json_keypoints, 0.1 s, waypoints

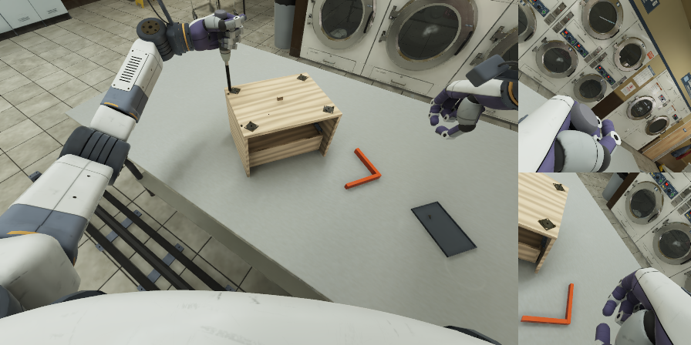R 480 -331 293, 0 0 -100, 100 0 0, 2, tips 18 34 106, 18 60 108, 7 43 74, -10 40 66, -22 39 59. L 692 87 382, -37 -93 -1, -93 37 -5, 0, tips 34 -65 102, 20 -40 66, 5 -39 66, -9 -34 61, -22 -33 58. Base. Camera 123 6 596, 58 5 -81, 8 -100 0
{"right": {"points": [478.9, -330.6, 412.7, 468.3, -330.6, 292.7, 490.7, -330.5, 292.8], "thumb": [17.5, 34.2, 106.3], "index": [18.2, 59.9, 108.2], "middle": [6.5, 43.3, 73.8], "ring": [-9.5, 39.9, 65.8], "little": [-21.5, 39.4, 59.0]}, "left": {"points": [736.8, 198.5, 383.0, 682.8, 90.8, 381.5, 701.4, 83.4, 382.4], "thumb": [34.4, -65.3, 101.6], "index": [20.3, -40.3, 65.6], "middle": [5.1, -39.1, 65.6], "ring": [-9.4, -34.3, 61.3], "little": [-22.3, -32.6, 58.1]}, "base": [0.0, 0.0, 0.000]}

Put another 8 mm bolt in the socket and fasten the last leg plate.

{"right": {"points": [479.2, -330.9, 412.9, 469.4, -331.1, 292.8, 491.0, -331.0, 293.0], "index": [18.1, 59.8, 108.2], "middle": [6.7, 43.5, 72.9], "ring": [-9.6, 40.7, 65.3], "little": [-21.1, 39.7, 58.2]}, "left": {"points": [736.9, 197.5, 383.6, 681.7, 90.6, 381.1, 700.1, 82.9, 382.0], "thumb": [33.7, -67.1, 100.6], "index": [21.0, -47.3, 56.5], "middle": [4.7, -46.1, 56.6], "ring": [-9.9, -44.3, 54.5], "little": [-22.5, -41.9, 47.5]}, "base": [0.1, 0.2, 0.000]}
